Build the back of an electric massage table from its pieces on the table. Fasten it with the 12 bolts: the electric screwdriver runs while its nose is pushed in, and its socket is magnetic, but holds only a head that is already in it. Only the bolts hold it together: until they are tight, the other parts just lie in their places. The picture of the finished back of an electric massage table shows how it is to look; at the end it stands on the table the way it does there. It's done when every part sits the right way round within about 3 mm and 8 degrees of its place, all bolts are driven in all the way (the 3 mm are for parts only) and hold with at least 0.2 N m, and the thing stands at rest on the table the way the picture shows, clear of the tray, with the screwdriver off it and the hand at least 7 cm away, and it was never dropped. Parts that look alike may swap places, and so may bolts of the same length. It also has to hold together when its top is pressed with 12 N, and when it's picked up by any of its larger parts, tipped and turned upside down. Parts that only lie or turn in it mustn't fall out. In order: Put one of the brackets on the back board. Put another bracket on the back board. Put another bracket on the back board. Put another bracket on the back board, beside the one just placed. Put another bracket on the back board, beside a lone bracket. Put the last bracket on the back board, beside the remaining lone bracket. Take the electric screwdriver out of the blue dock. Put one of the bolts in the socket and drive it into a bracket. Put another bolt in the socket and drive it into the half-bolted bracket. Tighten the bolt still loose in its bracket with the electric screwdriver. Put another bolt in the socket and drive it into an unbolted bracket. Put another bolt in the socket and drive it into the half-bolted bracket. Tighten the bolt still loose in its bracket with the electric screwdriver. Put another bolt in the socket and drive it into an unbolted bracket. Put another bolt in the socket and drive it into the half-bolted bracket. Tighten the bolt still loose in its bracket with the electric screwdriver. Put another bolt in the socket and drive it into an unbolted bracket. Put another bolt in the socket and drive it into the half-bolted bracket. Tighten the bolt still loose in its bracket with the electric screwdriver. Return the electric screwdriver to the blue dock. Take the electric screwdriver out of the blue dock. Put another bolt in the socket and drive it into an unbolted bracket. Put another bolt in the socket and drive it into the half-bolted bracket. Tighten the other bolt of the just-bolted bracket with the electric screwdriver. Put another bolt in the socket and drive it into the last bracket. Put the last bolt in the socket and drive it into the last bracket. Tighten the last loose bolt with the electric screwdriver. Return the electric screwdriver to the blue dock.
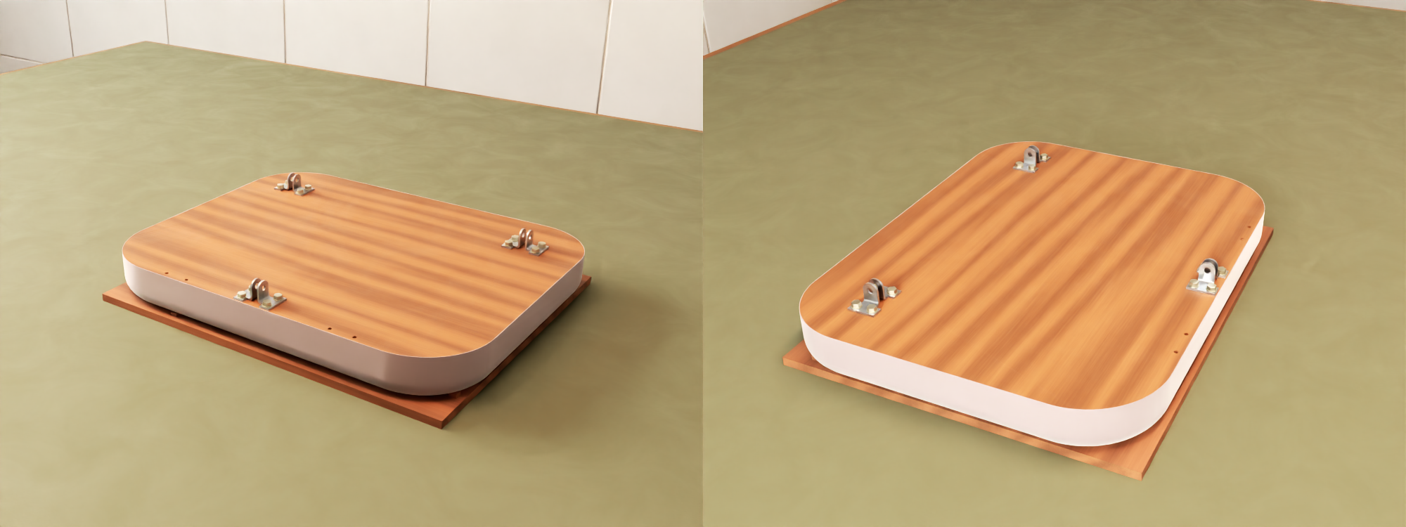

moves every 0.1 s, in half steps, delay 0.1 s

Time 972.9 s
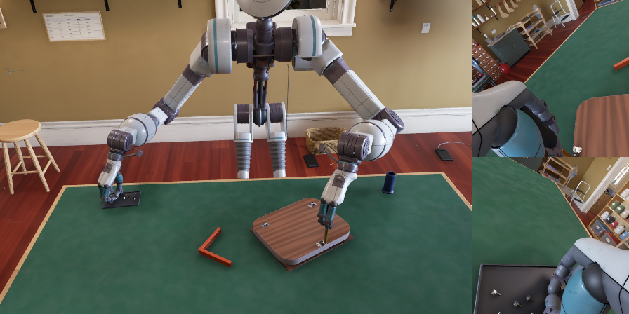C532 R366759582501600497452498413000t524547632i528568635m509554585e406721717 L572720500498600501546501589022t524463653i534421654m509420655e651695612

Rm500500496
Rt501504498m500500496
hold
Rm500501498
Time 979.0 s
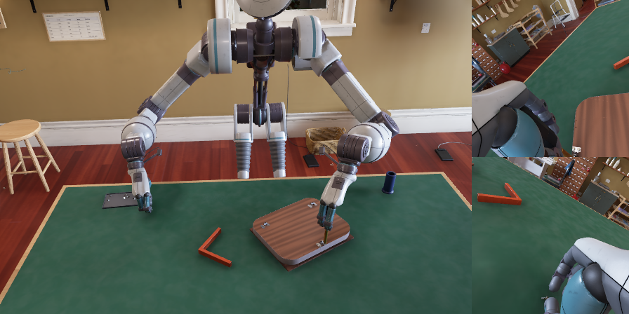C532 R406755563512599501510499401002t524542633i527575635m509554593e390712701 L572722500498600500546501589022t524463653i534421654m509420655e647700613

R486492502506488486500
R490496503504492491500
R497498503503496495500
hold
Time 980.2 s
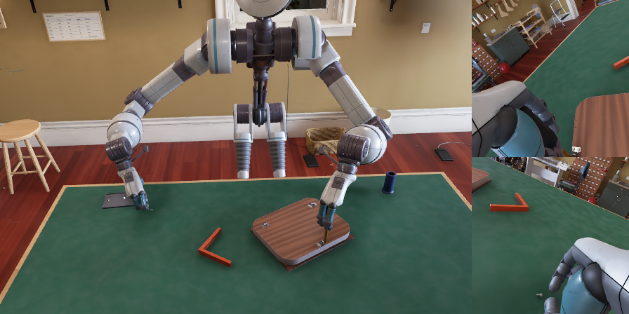C532 R404753563522597507521503402002t524542633i527575635m509554593e379700698 L572722500498600501546500589022t524463653i534421654m509420655e642705614

hold
hold
hold
L500498500
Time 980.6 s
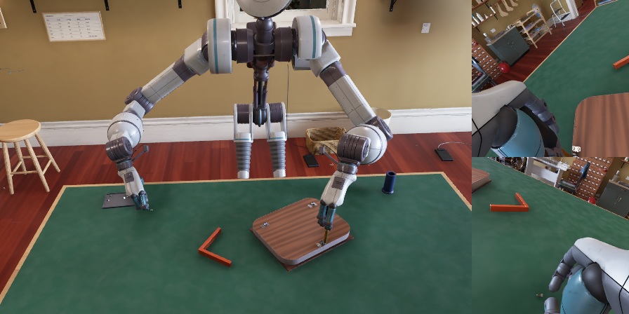C532 R404753563522597507521503402002t524542633i527575635m509554593e379700698 L572722500498600501546500589022t524463653i534421654m509420655e641705614

hold
hold
hold
hold
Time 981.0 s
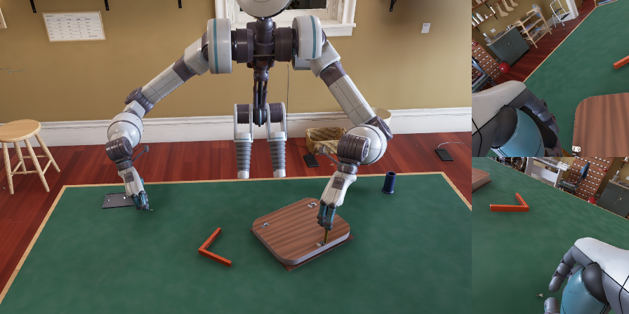C532 R404753563522597507521503402002t524542633i527575635m509554593e379700698 L572722500498600501546500589022t524463653i534421654m509420655e641705614

hold
hold
hold
hold
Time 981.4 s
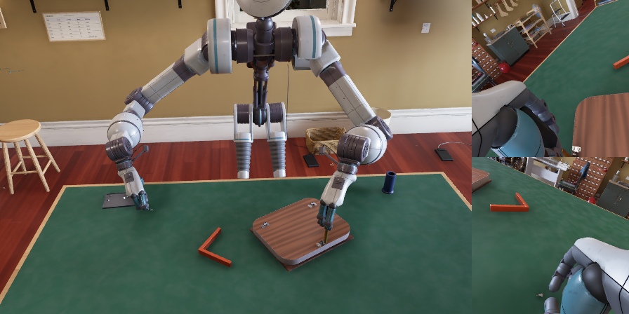C532 R404753563522597507521503402002t524542633i527575635m509554593e379700698 L572722500498600501546500589022t524463653i534421654m509420655e641705614

hold
hold
hold
hold
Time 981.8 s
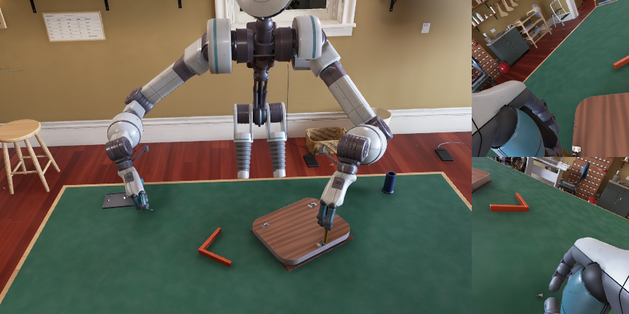C532 R404753563522597507521503402002t524542633i527575635m509554593e379700698 L572722500498600501546500589022t524463653i534421654m509420655e641705614

hold
hold
hold
hold
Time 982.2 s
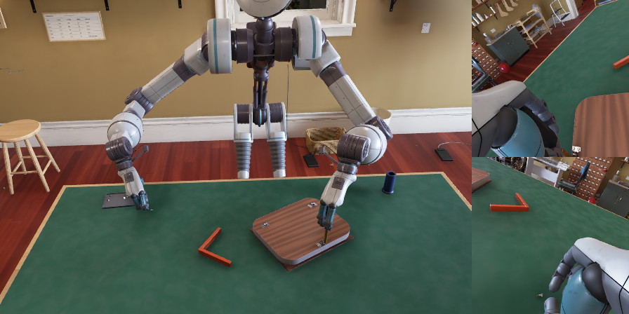C532 R404753563522597507521503402002t524542633i527575635m509554593e379700698 L572722500498600501546500589022t524463653i534421654m509420655e641705614

R502502499
R504504499500498500500 L500498500
R510506499500496500500 L500502500
R514508498500494500500 L500506500
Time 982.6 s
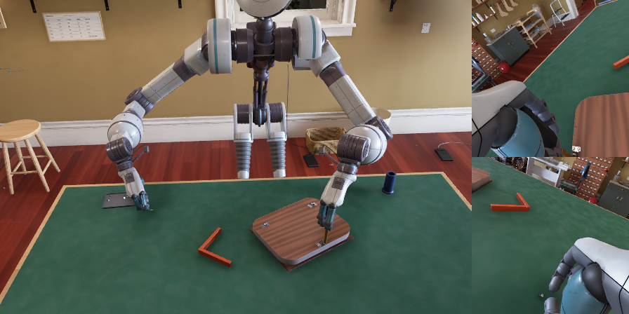C532 R404754563522597507521503402002t524542633i527575635m509554593e379700697 L572722500498600501546500589022t524463653i534421654m509420655e641705614

R517514495500494500500 L500510500
R517520493500492500500 L500512500
R515522494500492500500
R512520497 L500510500
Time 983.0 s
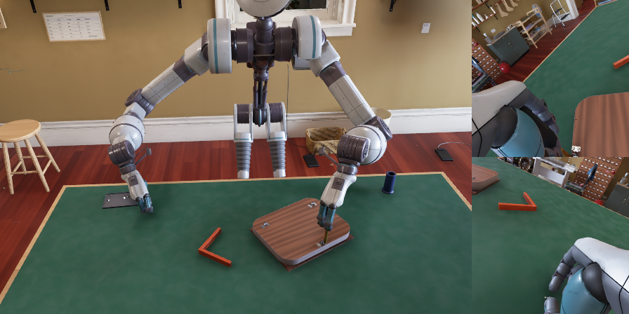C532 R408757563521597509526503404002t524542633i527575635m509554593e380701695 L572722500498600501546500589022t524463653i534422654m509420655e641705614

R508516498500496500500
R504510499
R499504498t500503500i500497500 L501508502
Rt500505500i501495500 L499510502
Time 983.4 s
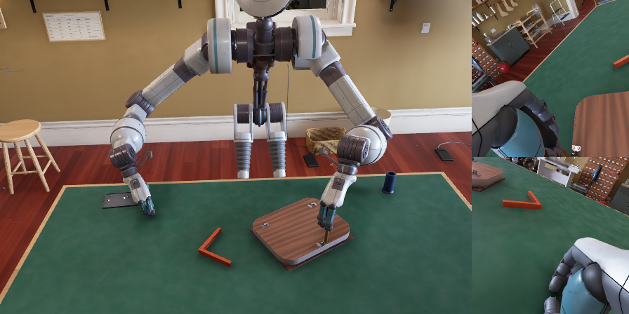C532 R409760562521597509529503404002t524542633i527574635m509554593e381702694 L572723500498600501546500589022t524463653i534422654m509420655e641705614

hold
Rt500503500i501495500 L496510501
Rt500503500i500495500 L496510499
Ri500495500 L497510497
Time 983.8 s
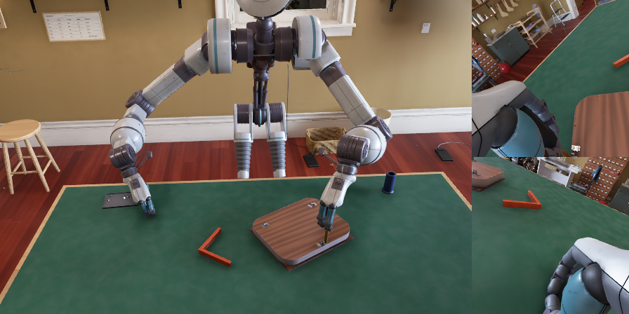C532 R409760563521597509529503404000t524547633i528568635m509554593e381702694 L572723500498600501546500589022t524463653i534422654m509420655e641705614

Rt500503500
Rt500504500 L501510498
Rt500500499
Rt500501499i501497498m500500498 L502510499
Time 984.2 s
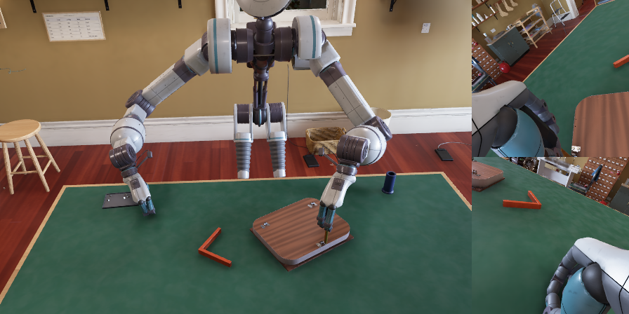C532 R409760563521597509529503404000t524549633i528566636m509554593e381702694 L572723500498600501546500589022t524463653i534422654m509420655e641705614

R501500498m500499496
R501496498t500503498i500496498 L501512502
R499490498t500504498i500496498m500500496
R499486498t501504498m500500496
